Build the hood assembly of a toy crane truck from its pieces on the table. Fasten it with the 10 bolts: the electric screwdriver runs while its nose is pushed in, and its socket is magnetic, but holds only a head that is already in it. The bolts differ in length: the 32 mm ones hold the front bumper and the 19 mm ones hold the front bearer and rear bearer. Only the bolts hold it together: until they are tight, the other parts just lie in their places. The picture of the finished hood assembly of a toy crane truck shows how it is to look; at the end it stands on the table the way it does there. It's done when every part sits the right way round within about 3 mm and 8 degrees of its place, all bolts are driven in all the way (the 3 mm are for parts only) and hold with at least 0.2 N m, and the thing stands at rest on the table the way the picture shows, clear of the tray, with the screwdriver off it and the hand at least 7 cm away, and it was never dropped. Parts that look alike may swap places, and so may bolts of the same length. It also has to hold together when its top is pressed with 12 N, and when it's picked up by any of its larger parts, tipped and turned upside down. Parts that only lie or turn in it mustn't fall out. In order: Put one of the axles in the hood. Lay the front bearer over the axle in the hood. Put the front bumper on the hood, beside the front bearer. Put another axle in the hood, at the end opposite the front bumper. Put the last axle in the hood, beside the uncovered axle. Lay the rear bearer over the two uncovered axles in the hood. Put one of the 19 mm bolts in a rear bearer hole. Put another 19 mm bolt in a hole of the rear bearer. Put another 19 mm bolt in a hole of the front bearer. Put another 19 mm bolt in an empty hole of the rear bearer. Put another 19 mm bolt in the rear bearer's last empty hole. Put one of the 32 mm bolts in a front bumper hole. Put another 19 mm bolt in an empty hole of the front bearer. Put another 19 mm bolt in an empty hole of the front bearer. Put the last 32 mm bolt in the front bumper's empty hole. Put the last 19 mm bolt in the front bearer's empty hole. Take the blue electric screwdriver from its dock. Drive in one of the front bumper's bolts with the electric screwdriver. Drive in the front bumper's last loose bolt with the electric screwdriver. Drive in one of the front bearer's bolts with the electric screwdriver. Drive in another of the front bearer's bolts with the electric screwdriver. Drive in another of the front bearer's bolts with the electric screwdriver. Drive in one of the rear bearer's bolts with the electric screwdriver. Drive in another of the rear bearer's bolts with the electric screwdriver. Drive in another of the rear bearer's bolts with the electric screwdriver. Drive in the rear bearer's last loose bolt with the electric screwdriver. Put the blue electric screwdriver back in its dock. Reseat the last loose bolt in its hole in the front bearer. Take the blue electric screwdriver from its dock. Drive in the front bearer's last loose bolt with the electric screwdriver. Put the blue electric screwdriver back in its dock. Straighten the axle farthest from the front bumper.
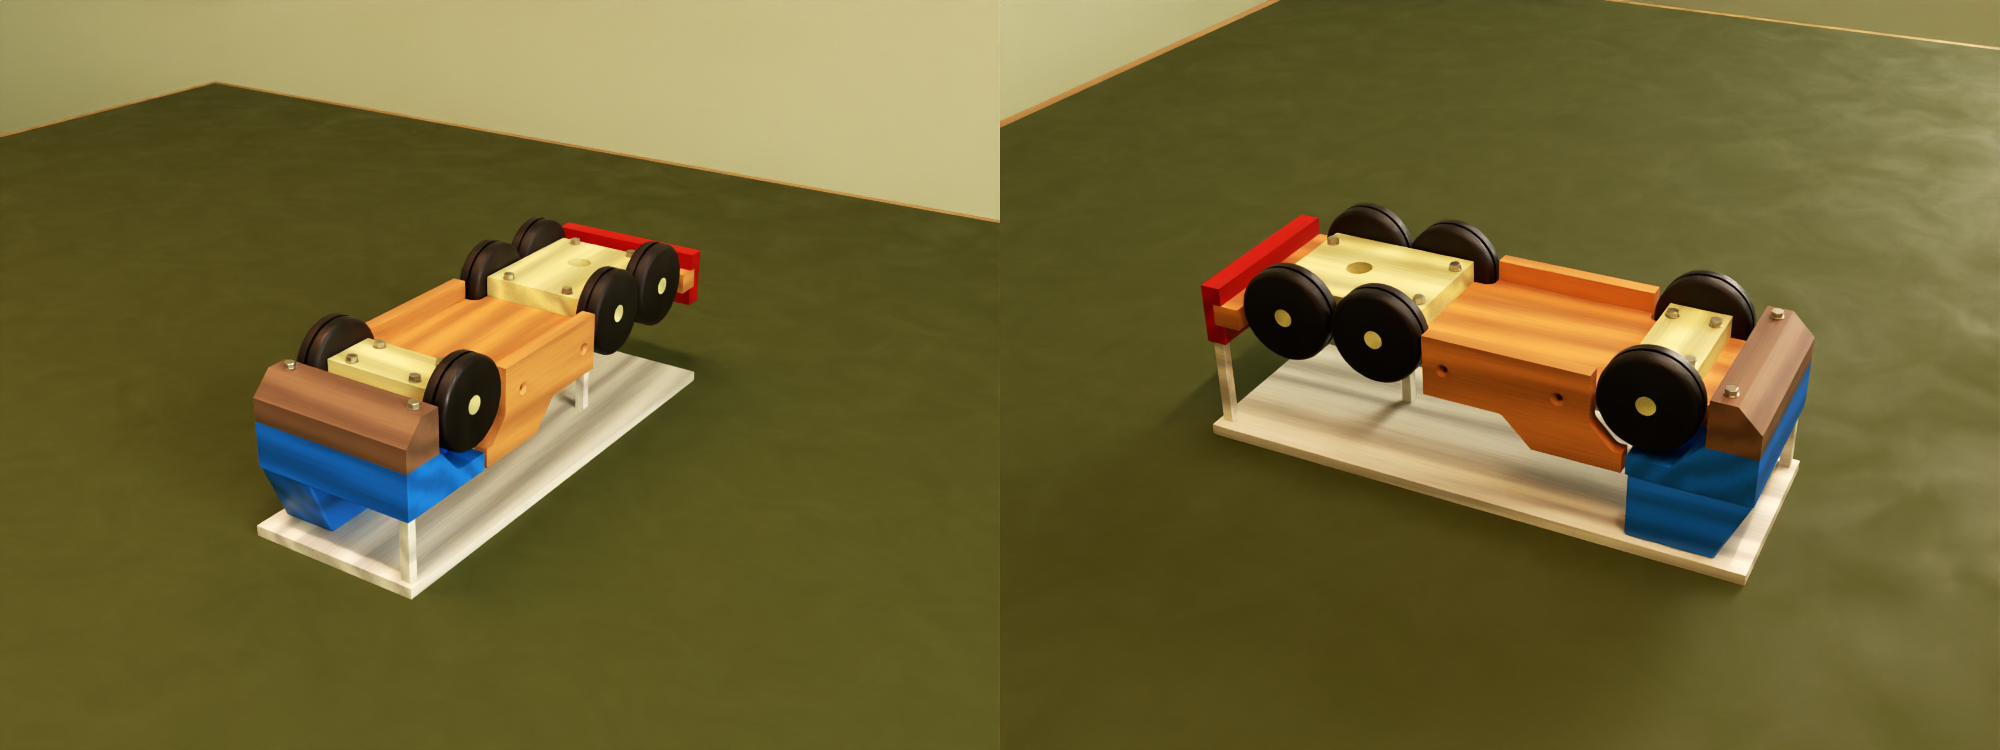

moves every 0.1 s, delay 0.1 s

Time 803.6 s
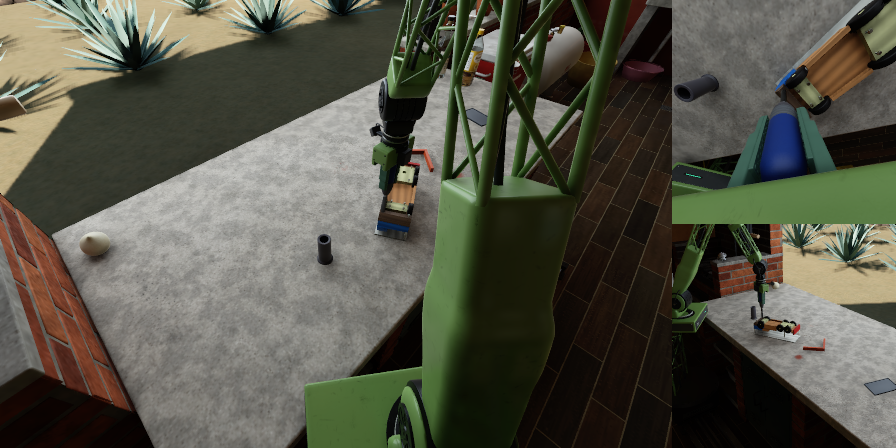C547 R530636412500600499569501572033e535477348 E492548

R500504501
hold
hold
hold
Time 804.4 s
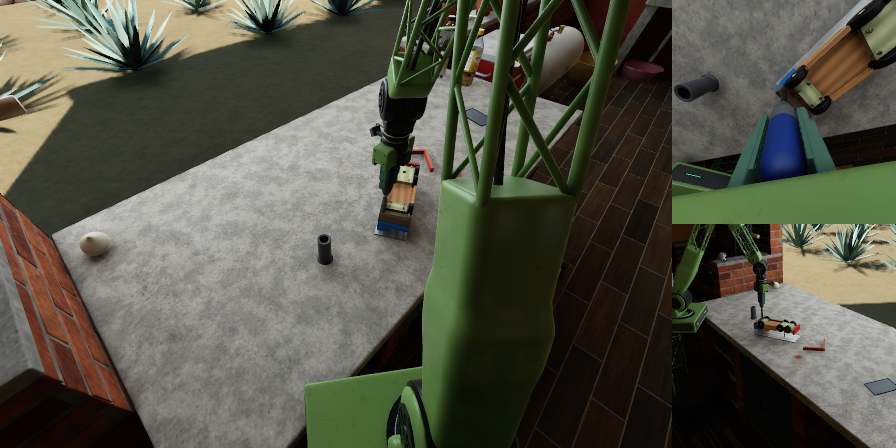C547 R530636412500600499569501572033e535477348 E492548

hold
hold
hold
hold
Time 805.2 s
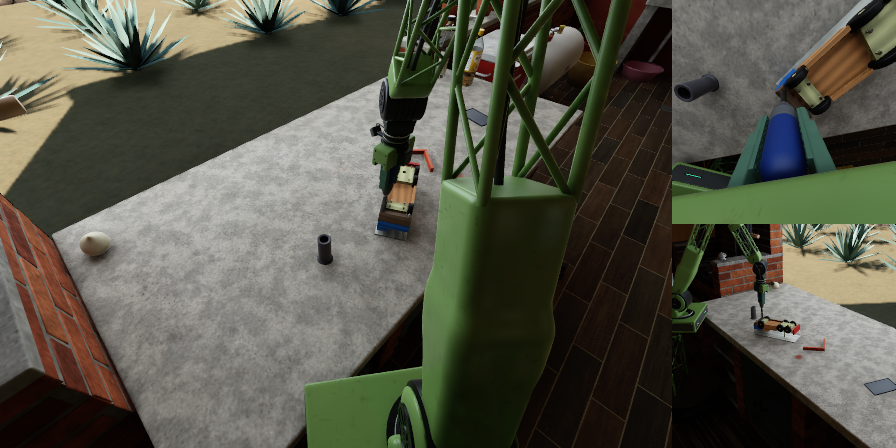C547 R531636413497600496569505572033e536478349 E492548

R505503506494500506500
R506503506494500506500
R506503506494500507500
R506502506494500507500
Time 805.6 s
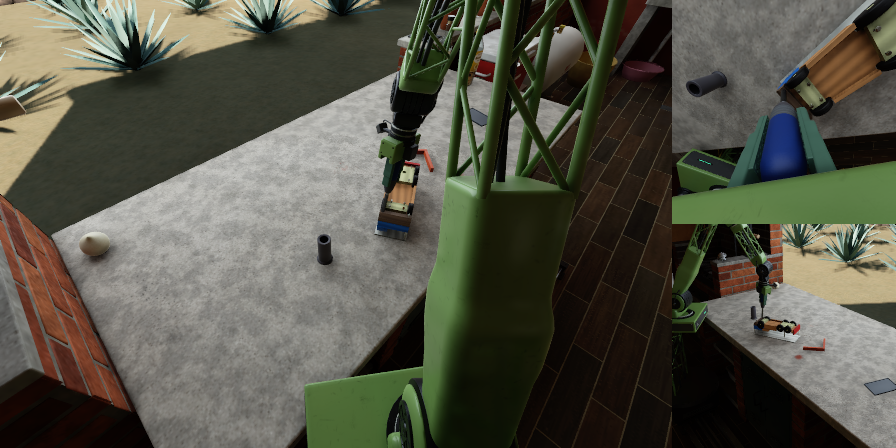C547 R533635415489598486568518571033e541481355 E492548

R505503506494500507500
R505503505495500506500
R504501505495500506500
R504496505497500504500
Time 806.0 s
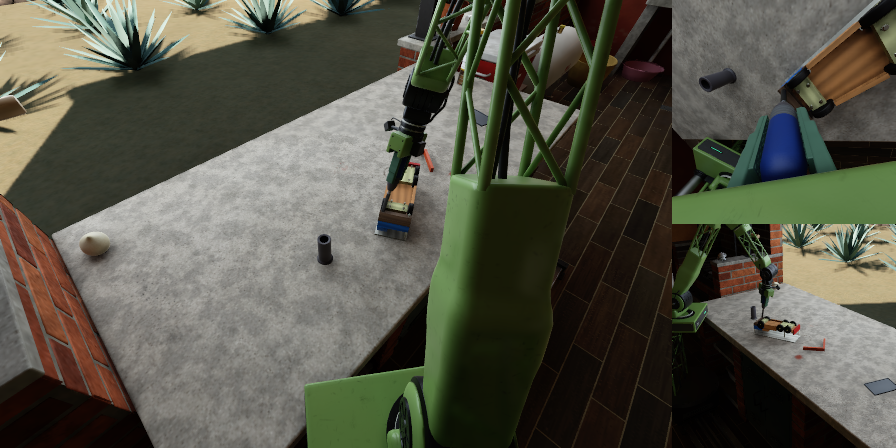C547 R535636417478594476565533568033e545485362 E492548

R504490504
R506486500501500499500
R508487497503500496500
R513490490507500493500
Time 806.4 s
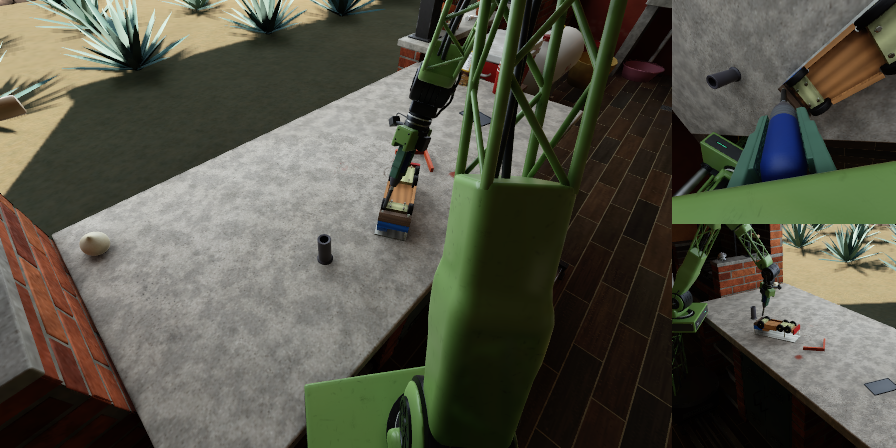C547 R537632418478595476565533568033e546482358 E492548

R517493483510500489500
R519495480511500488500
R519495480511500488500
R516495483509500490500
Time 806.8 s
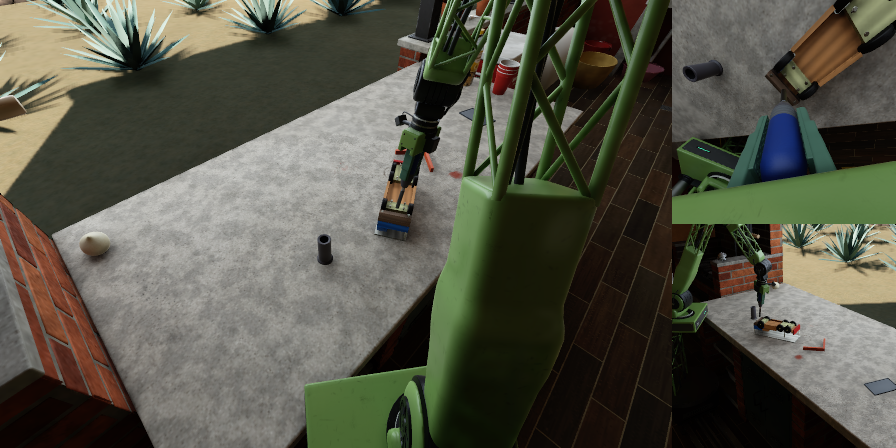C547 R546629410495600493569509572033e545475343 E492548

R509496489506500493500
R504498495
hold
hold
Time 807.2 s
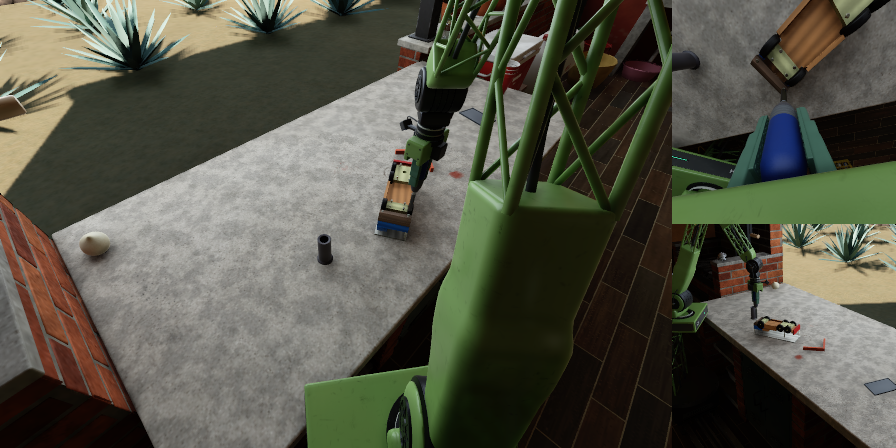C547 R548628407501600498570501572033e544472338 E492548

hold
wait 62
R501500500
R501502500
R500504500
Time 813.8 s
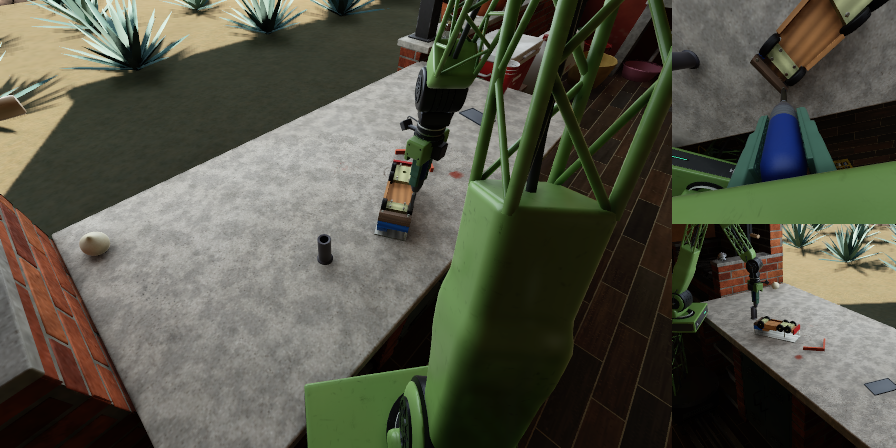C547 R549629407501600498570501572033e544473339 E492548

R499505500
R500504500
R500504500
R500504500
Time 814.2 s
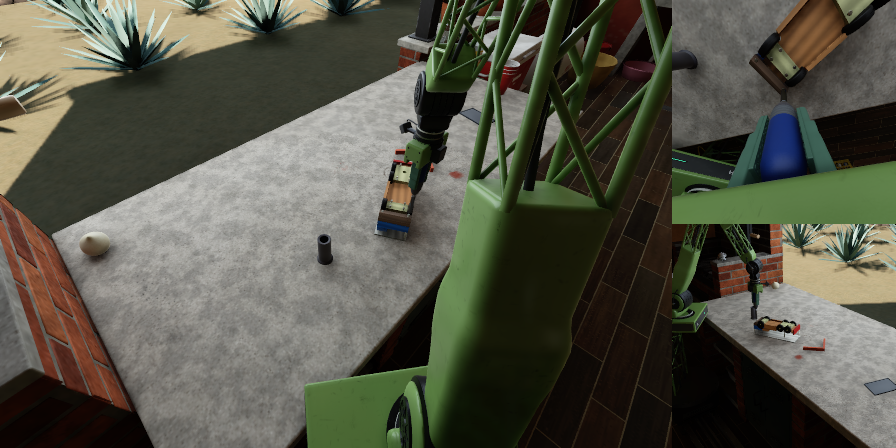C547 R549631407501600498570501572033e544474341 E492548

R500503500
R500503499
R500503499
R500503500
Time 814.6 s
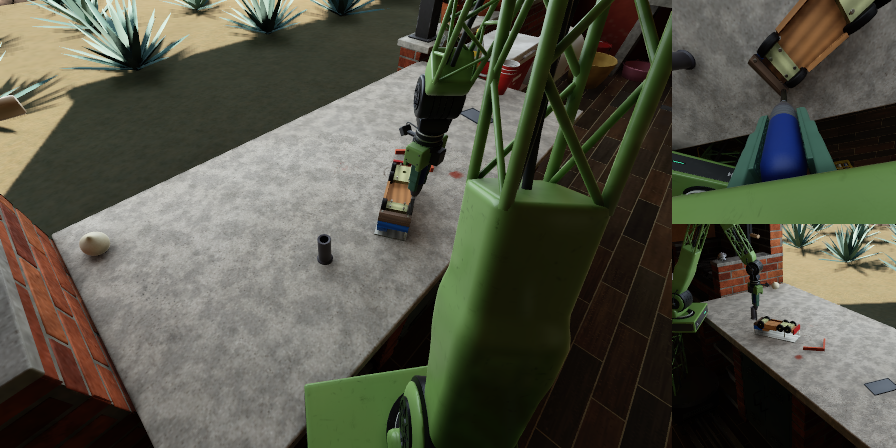C547 R549633407501600498570501572033e544474342 E492548

hold
hold
R500503500
hold
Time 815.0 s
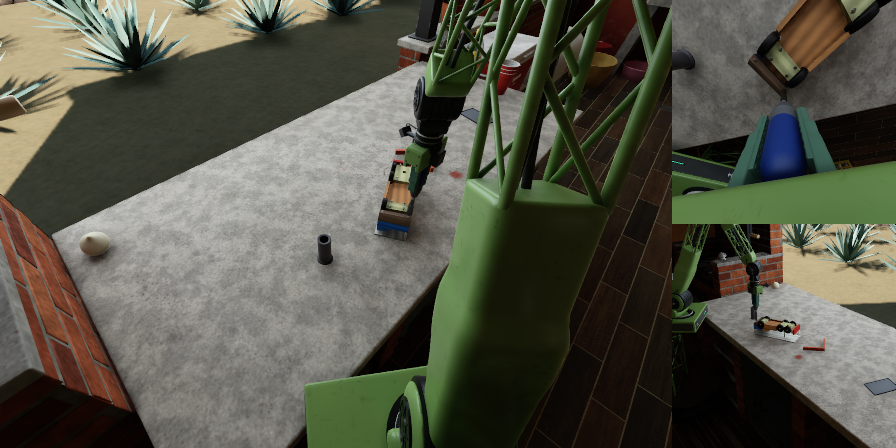C547 R549633407501600498570501572033e544474343 E492548

R500503501500500499500
hold
R500502500
R501503500
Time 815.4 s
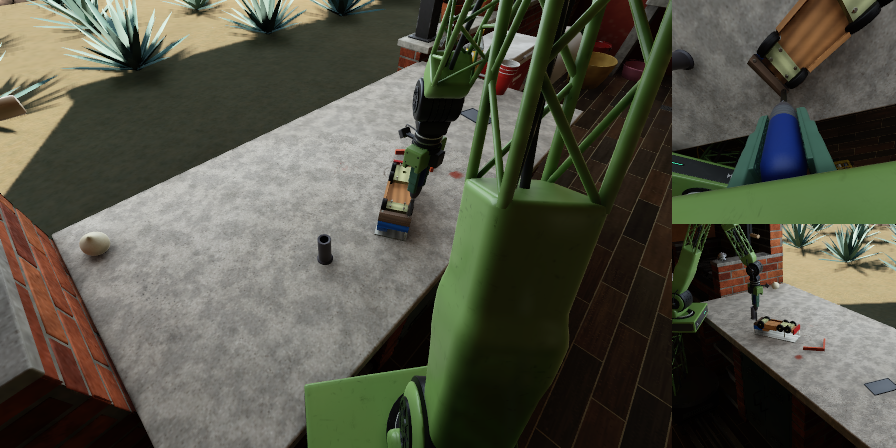C547 R548633407501600498569501572033e544475343 E492548

hold
hold
R500503500
hold
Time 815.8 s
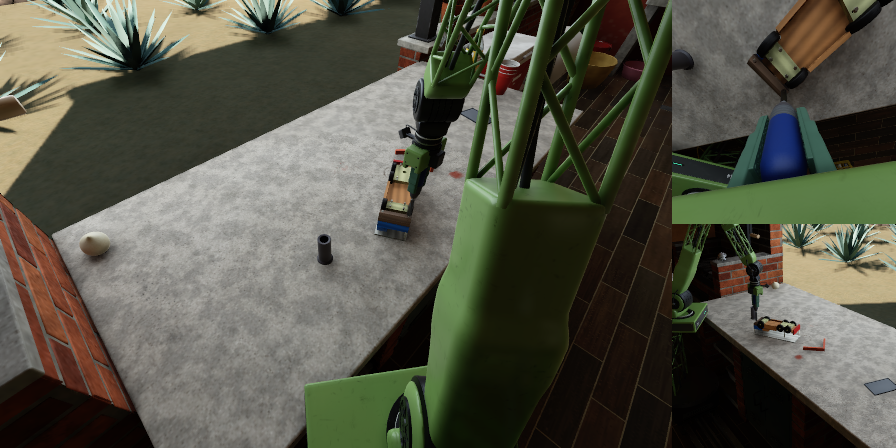C547 R548634407501600498570501572033e544475343 E492548

R501503500
R501503500
hold
hold
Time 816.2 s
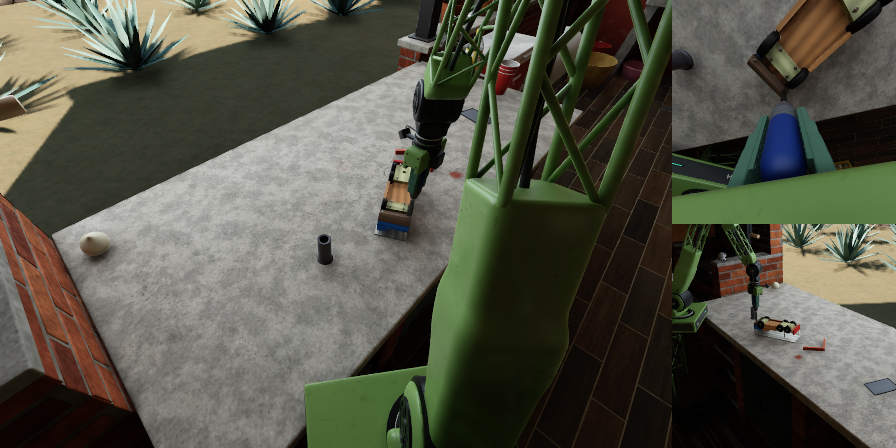C547 R549634407501600498570501572033e544475344 E492548

R501503500
hold
hold
R500503501
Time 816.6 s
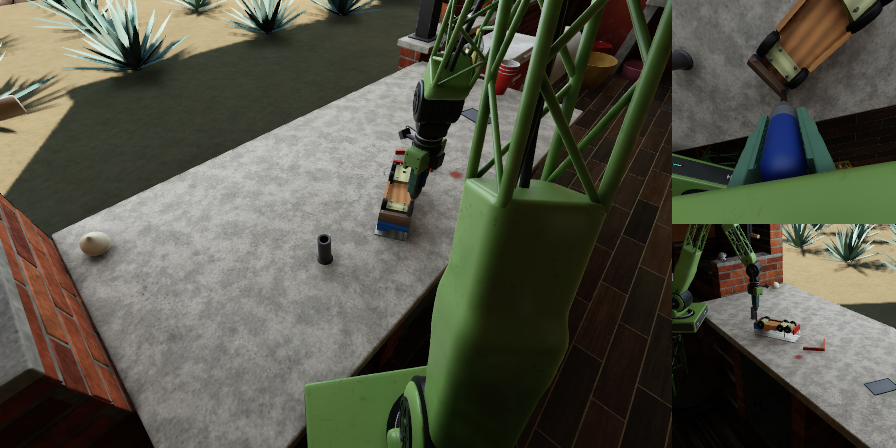C547 R549634407501600498570501572033e544475344 E492548

R500504501
hold
hold
hold
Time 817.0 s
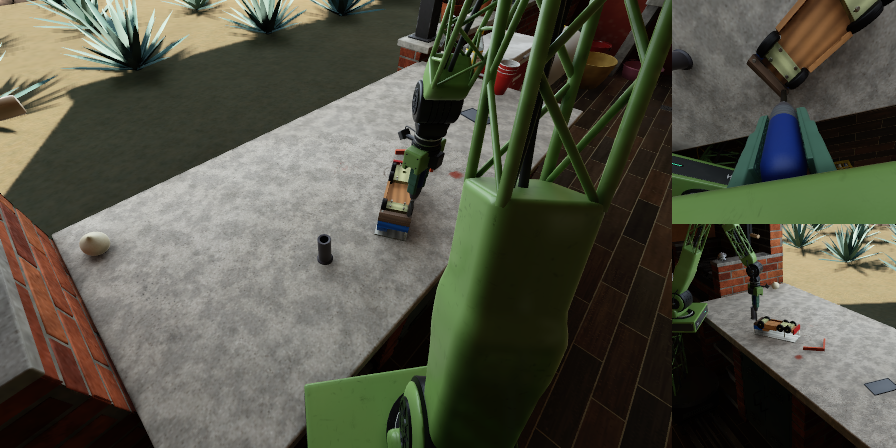C547 R548635407501600498569501572033e544475344 E492548

hold
R501503500
hold
hold
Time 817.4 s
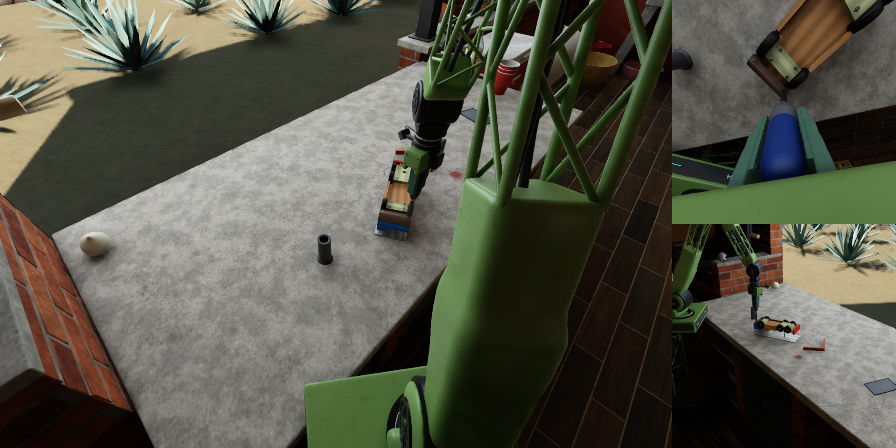C547 R549635407501600498570501572033e544475344 E492548

hold
R501504500
hold
hold
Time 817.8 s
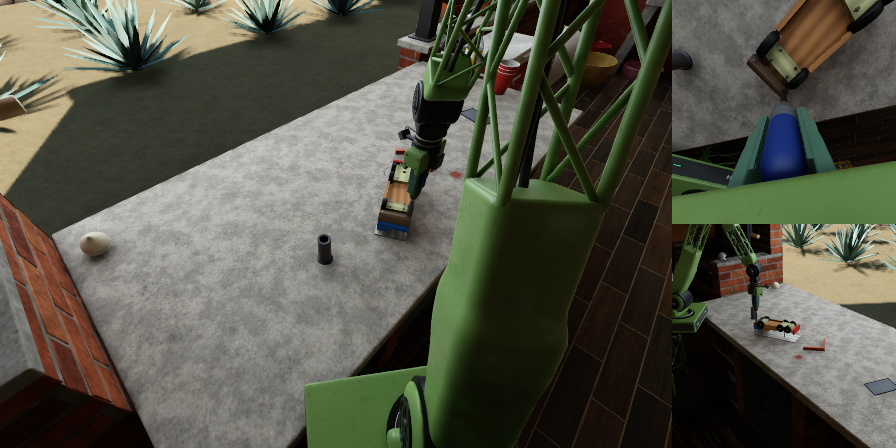C547 R549635407501600498570501572033e544475344 E492548

hold
hold
hold
R500504500
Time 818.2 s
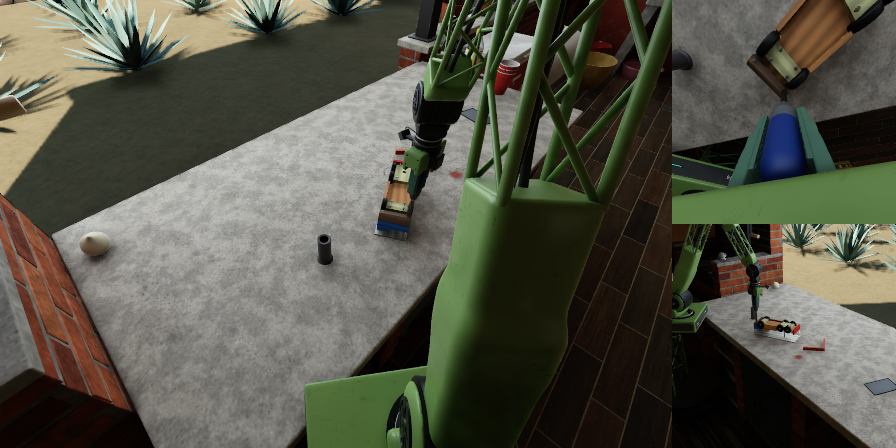C547 R549635407501600498570501572033e544475344 E492548

hold
hold
hold
hold
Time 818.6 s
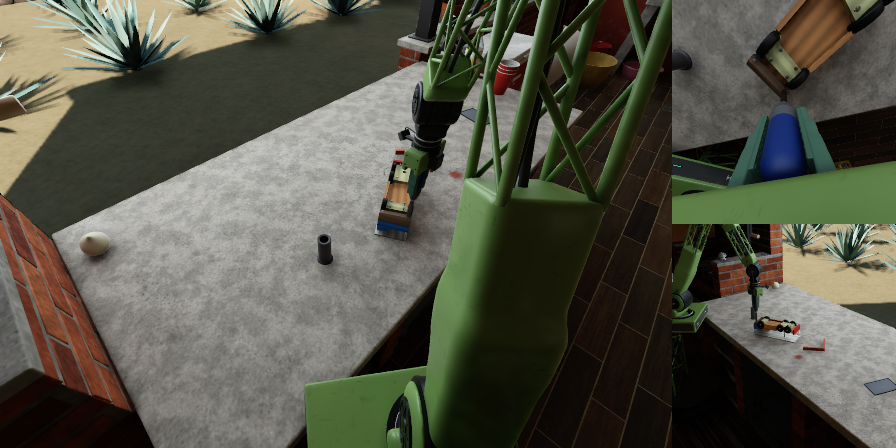C547 R548635407501600498569501572033e544475345 E492548

hold
hold
hold
R501504500
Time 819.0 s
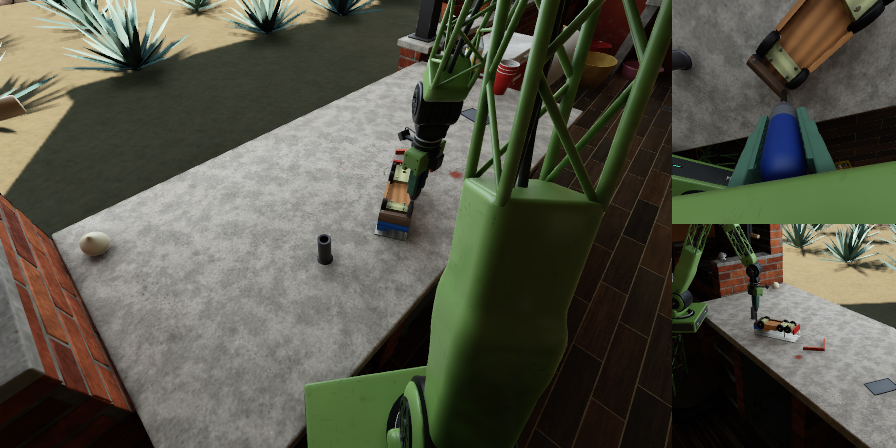C547 R548635407501600498569501572033e544475345 E492548

hold
R501503501
hold
hold
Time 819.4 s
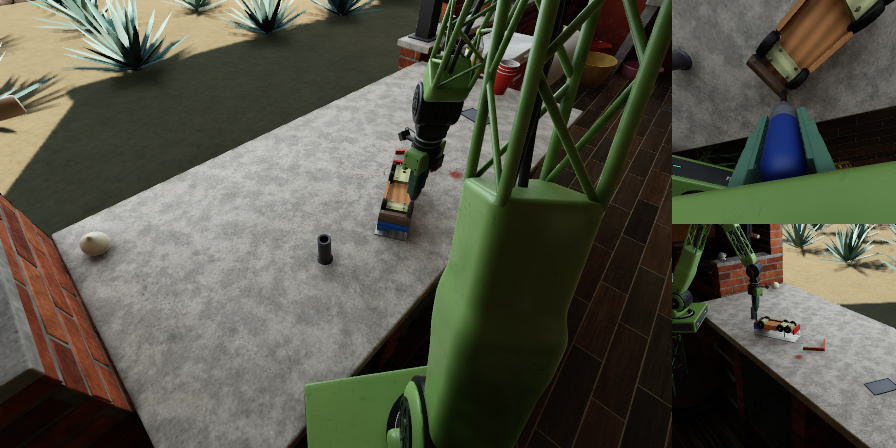C547 R549635407501600498569501572033e544475345 E492548

R501504500
hold
hold
hold
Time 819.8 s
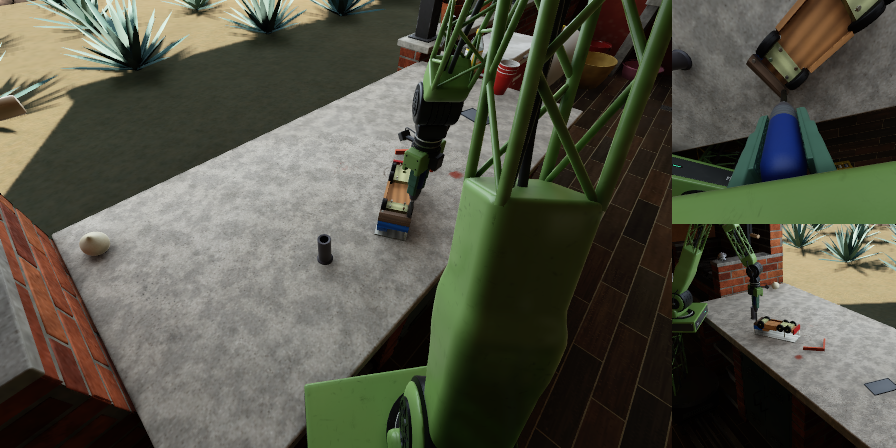C547 R549636407501600498570501572033e544476345 E492548

hold
hold
hold
R501504500
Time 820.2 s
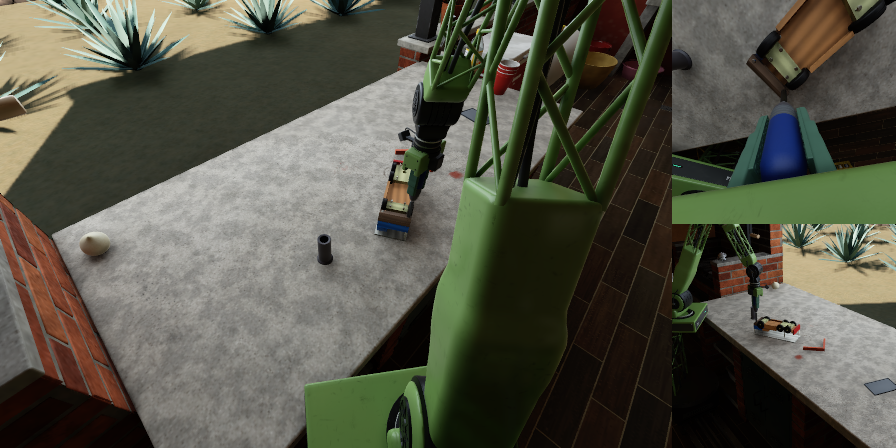C547 R549636407501600498569501573033e544476345 E492548

hold
hold
hold
hold
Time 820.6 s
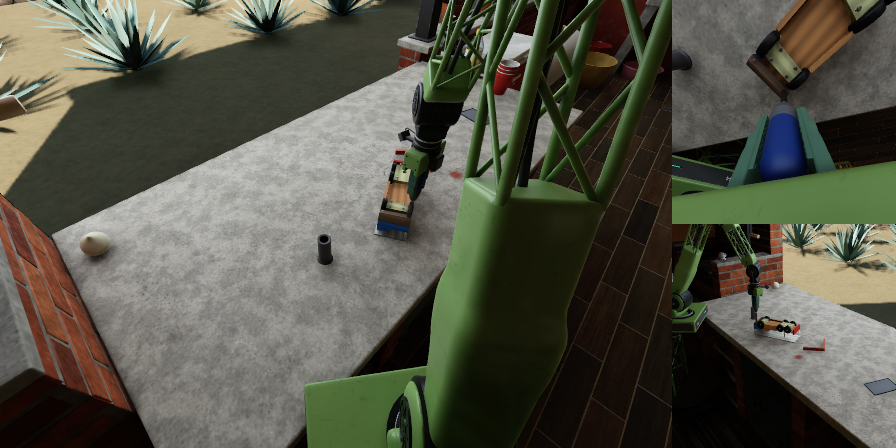C547 R548636407501600498569501572033e544475345 E492548

hold
hold
hold
hold
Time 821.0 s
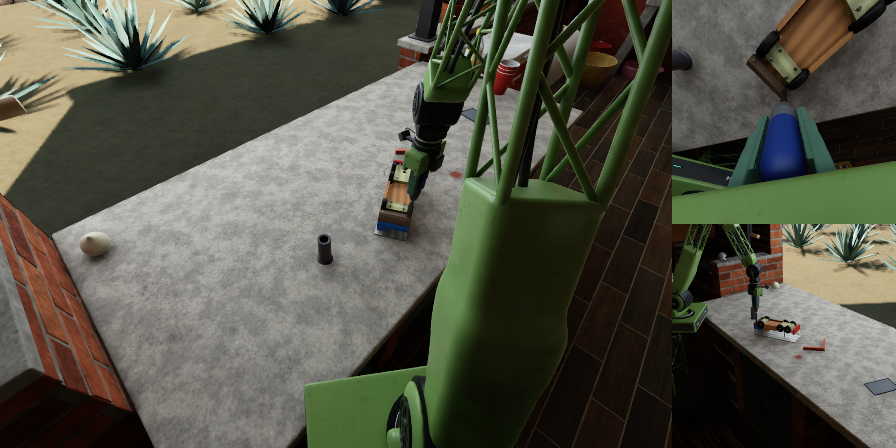C547 R548636407500600498570501572033e544475345 E492548

hold
hold
R502504501499500500500
R503503502497500502500
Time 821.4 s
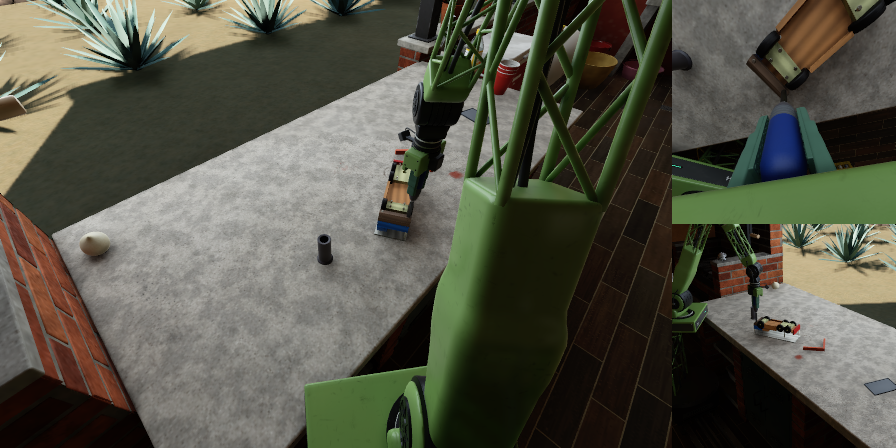C547 R549636407500600498569502572033e545476345 E492548

R504503504496500503500
R505503505494500505500
R506503505494500506500
R507503505494500506500
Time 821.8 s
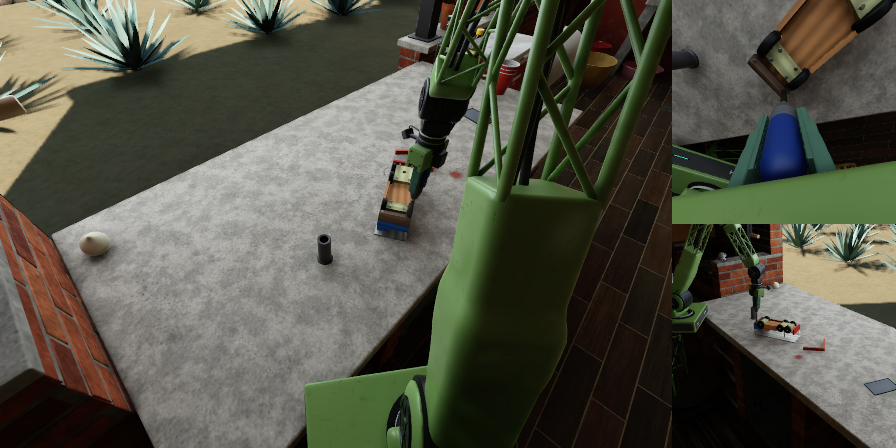C547 R550636409491599489569514571033e549478350 E492548

R506502506493500505500
R506503506493500506500
R506503505494500506500
R505503505494500505500
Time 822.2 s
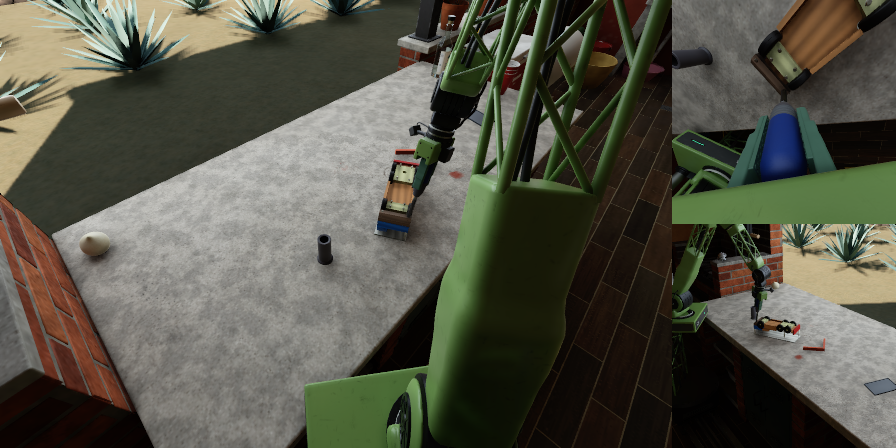C547 R553635412481596479566529569033e554482357 E492548

R505501505495500504500
R505494505
R503488504501500499500
R499485503502500497500
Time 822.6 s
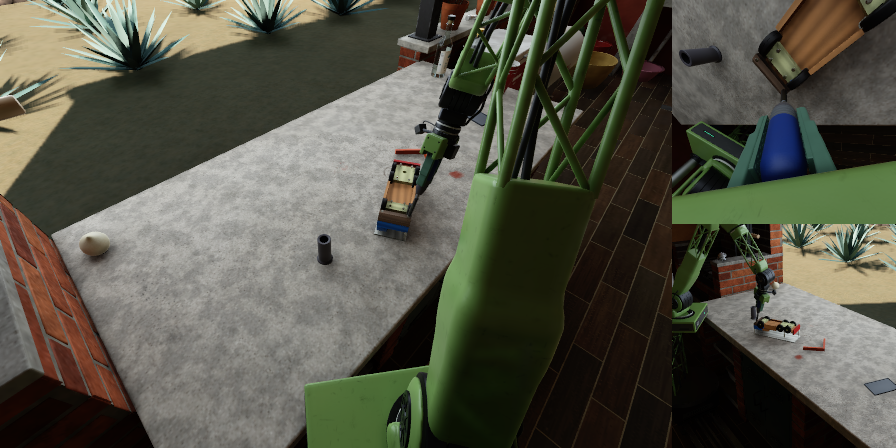C547 R555633414478594474565534568033e556483358 E492548

R495488502505500495500
R489491501509500492500
R485494501511500489500
R484494500512500488500
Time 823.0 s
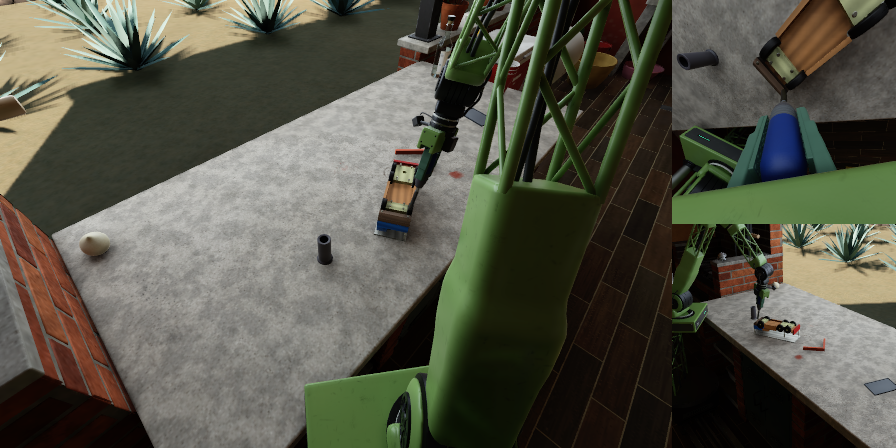C547 R551630414489598486568518571033e549478350 E492548

R485495500511500489500
R489495501508500492500
R494497501504500496500
R498498500
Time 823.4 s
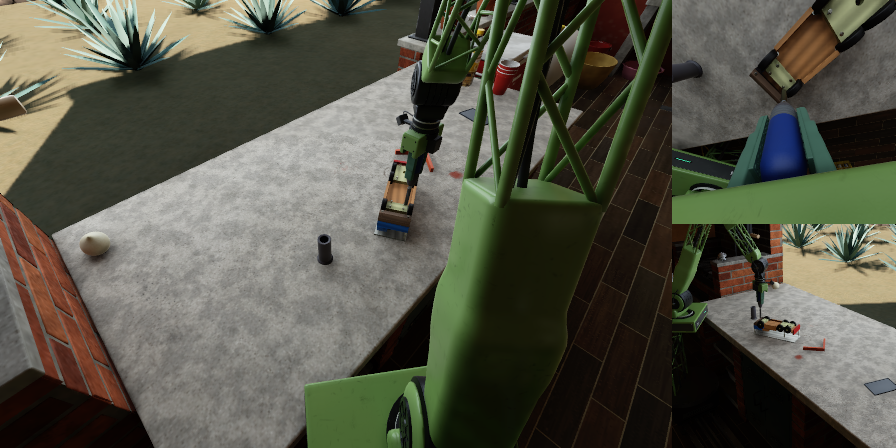C547 R546628414501600498569501572033e543475343 E492548

hold
hold
hold
hold
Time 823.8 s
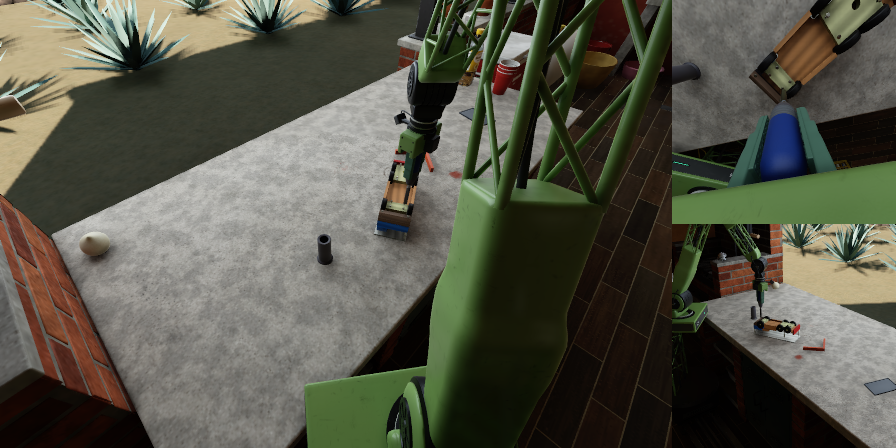C547 R546628414501600498569501572033e543475343 E492548

hold
hold
hold
hold
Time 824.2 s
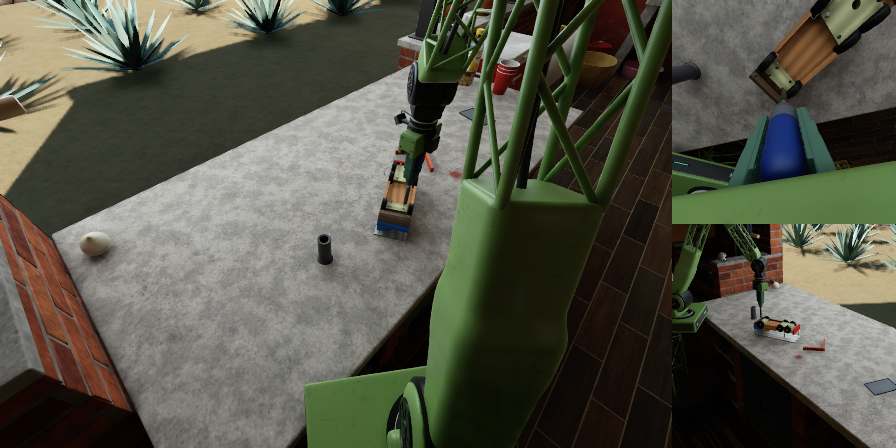C547 R546628414501600498569501572033e543475343 E492548

hold
hold
hold
hold
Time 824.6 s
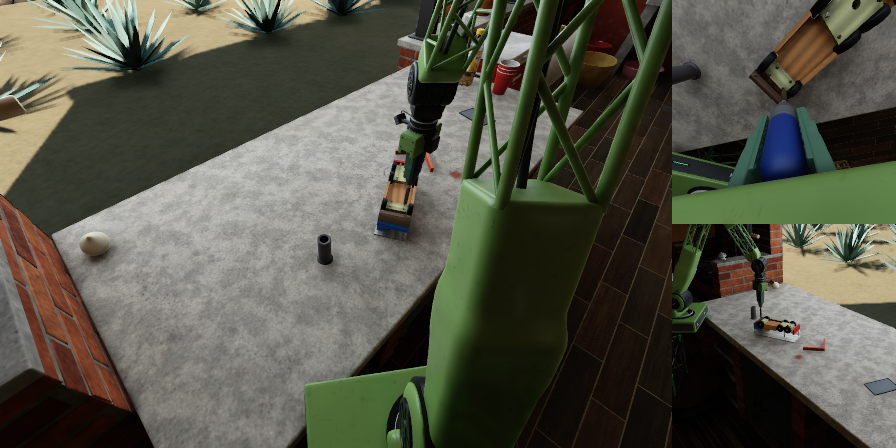C547 R546628414501600498569501572033e543475343 E492548

hold
hold
hold
hold
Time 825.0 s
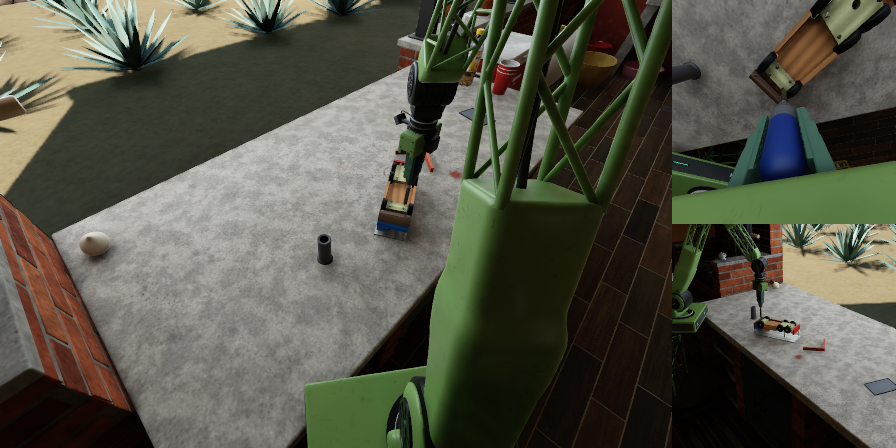C547 R546628414501600498569501572033e543475343 E492548

hold
hold
hold
hold
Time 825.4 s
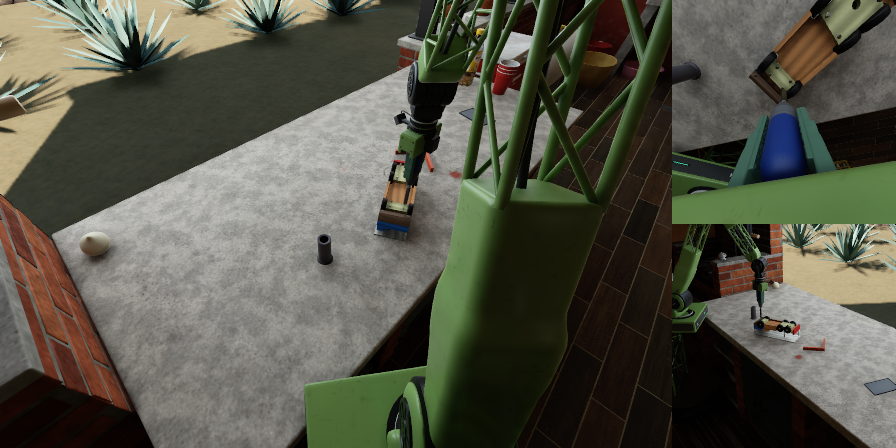C547 R546628414501600498569501572033e543475343 E492548

hold
hold
hold
hold
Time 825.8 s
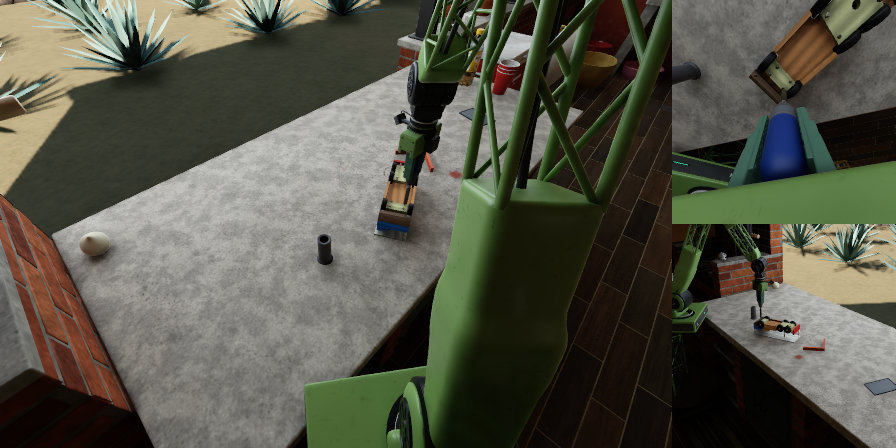C547 R546628414501600498569501572033e543475343 E492548

hold
hold
hold
hold
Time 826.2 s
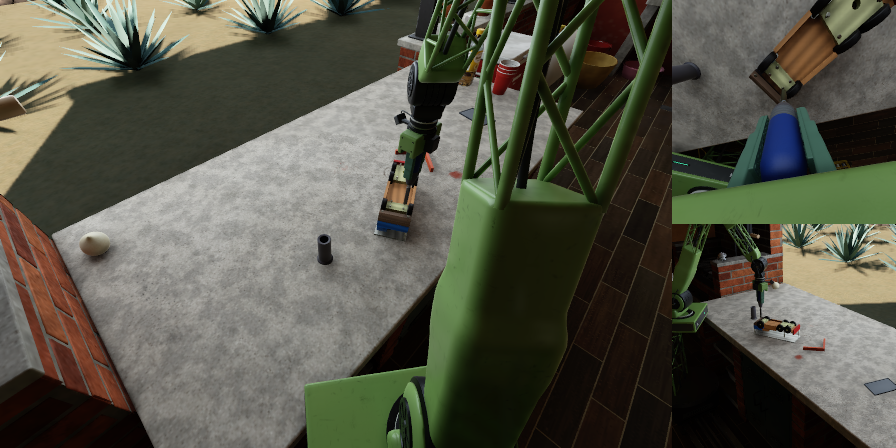C547 R546628414501600498569501572033e543475343 E492548

hold
hold
hold
hold
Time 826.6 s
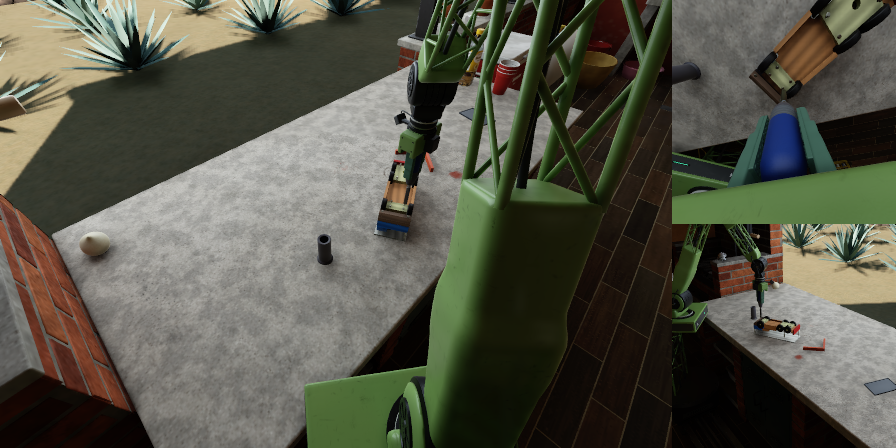C547 R546628414501600498569501572033e543475343 E492548

hold
hold
hold
hold
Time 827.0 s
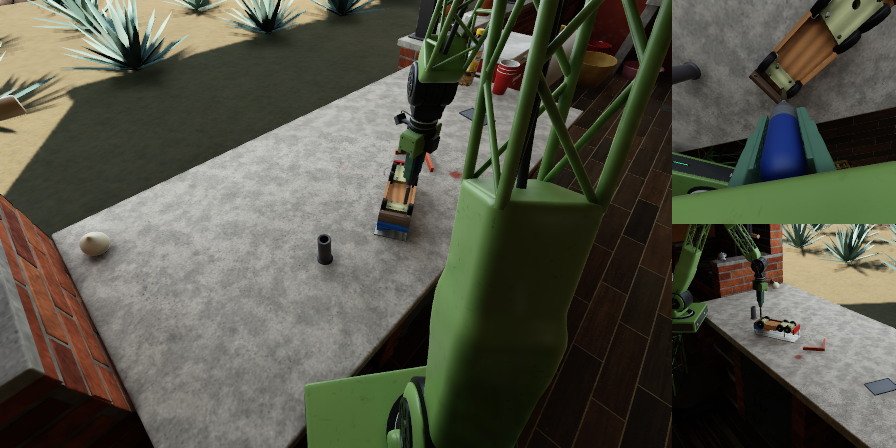C547 R546628414501600498569501572033e543475343 E492548

hold
hold
hold
hold
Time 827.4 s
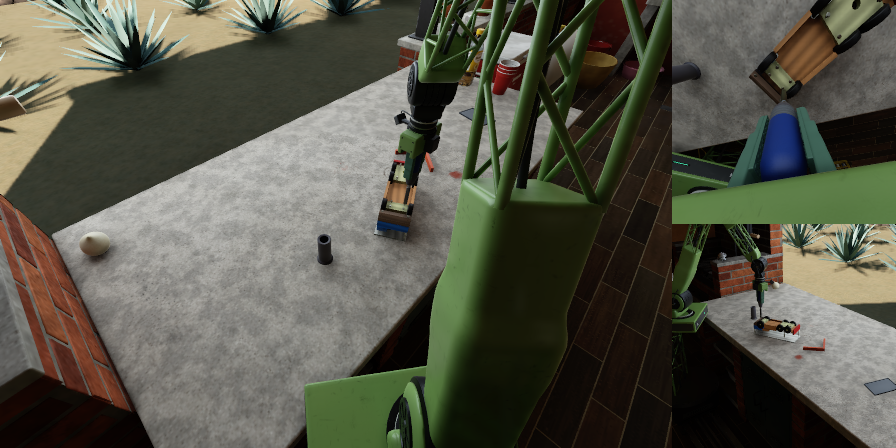C547 R546628414501600498569501572033e543475343 E492548

hold
hold
hold
hold
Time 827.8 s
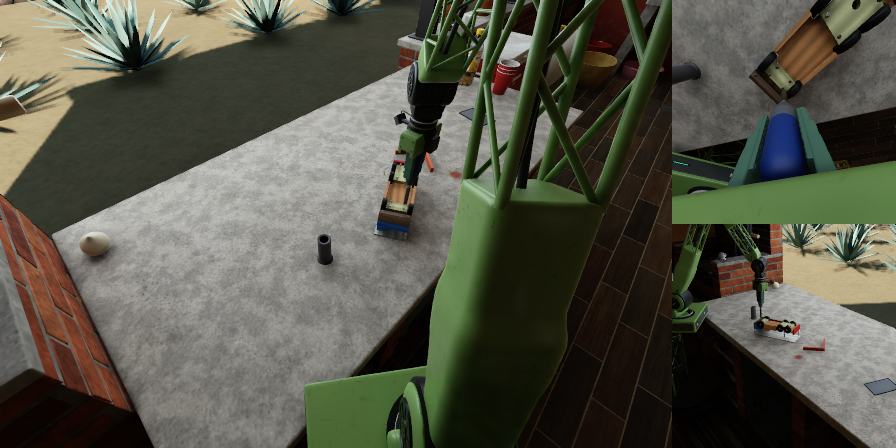C547 R546628414501600498569501572033e543475343 E492548

hold
hold
hold
hold
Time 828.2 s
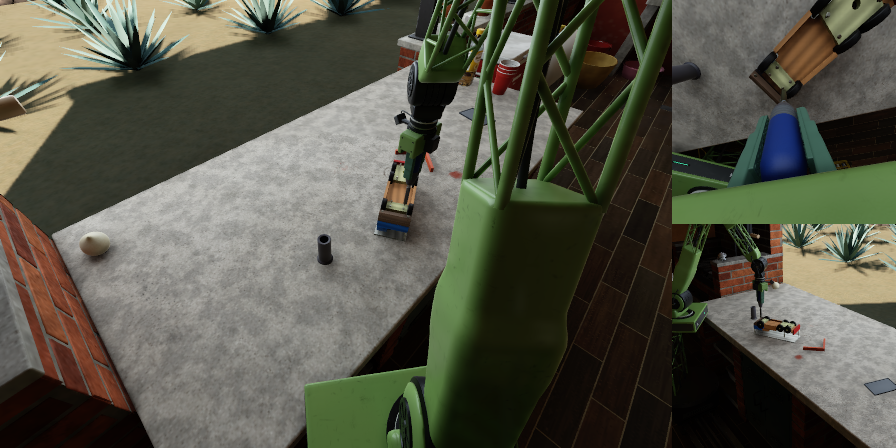C547 R546628414501600498569501572033e543475343 E492548

hold
hold
hold
hold
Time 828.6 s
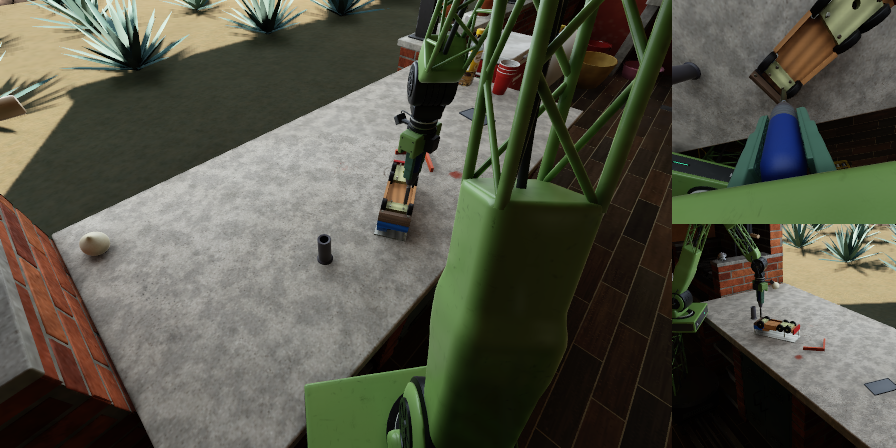C547 R546628414501600498569501572033e543475343 E492548

hold
hold
hold
hold
